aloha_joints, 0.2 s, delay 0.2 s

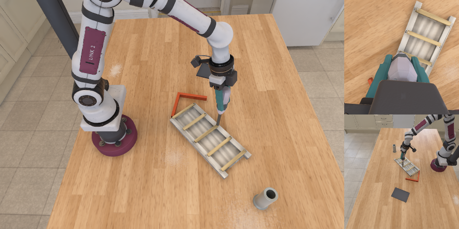R joints -11 21 108 -26 50 41, 407 38 930, 17 -12 -98, -57 -82 0, 33. Camera 282 -392 1489, -7 57 -82, 100 3 -6
[-0.187, 0.361, 1.888, -0.461, 0.875, 0.717, 0.41]

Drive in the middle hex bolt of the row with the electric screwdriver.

[-0.182, 0.369, 1.894, -0.447, 0.862, 0.712, 0.29]
